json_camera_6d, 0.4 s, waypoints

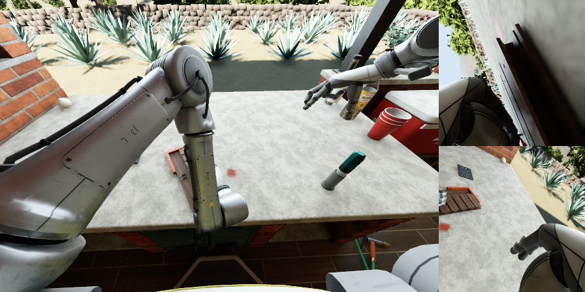R 355 -116 484, 0 70 72, -79 -44 43, 104, tips 9 -10 133, 26 112 135, 7 112 136, -11 43 71. L -91 121 595, -86 0 52, -41 61 -68, 0, tips 19 -44 122, 20 -56 123, 7 -46 75, -11 -44 67. Base. Camera 549, 0 -69 -72
{"right": {"position": [0.355, -0.116, 0.484], "rotation": [-0.610, 0.570, -0.551, -0.793, -0.436, 0.426], "gripper": 0.104, "thumb": [0.009, -0.010, 0.133], "index": [0.026, 0.112, 0.135], "middle": [0.007, 0.112, 0.136], "ring": [-0.011, 0.043, 0.071]}, "left": {"position": [-0.091, 0.121, 0.595], "rotation": [0.316, 0.792, 0.523, -0.408, 0.611, -0.678], "gripper": 0.000, "thumb": [0.019, -0.044, 0.122], "index": [0.020, -0.056, 0.123], "middle": [0.007, -0.046, 0.075], "ring": [-0.011, -0.044, 0.067]}, "base": [0.000, 0.000, 0.000]}

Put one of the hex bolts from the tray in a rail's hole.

{"right": {"position": [0.355, -0.116, 0.485], "rotation": [-0.610, 0.570, -0.551, -0.793, -0.436, 0.426], "gripper": 0.103, "thumb": [0.009, -0.010, 0.134], "index": [0.026, 0.112, 0.135], "middle": [0.007, 0.112, 0.136], "ring": [-0.011, 0.043, 0.070]}, "left": {"position": [-0.091, 0.123, 0.597], "rotation": [0.316, 0.792, 0.523, -0.408, 0.611, -0.678], "gripper": 0.000, "thumb": [0.018, -0.045, 0.122], "index": [0.020, -0.055, 0.123], "middle": [0.007, -0.047, 0.076], "ring": [-0.011, -0.044, 0.068]}, "base": [0.000, 0.000, 0.000]}
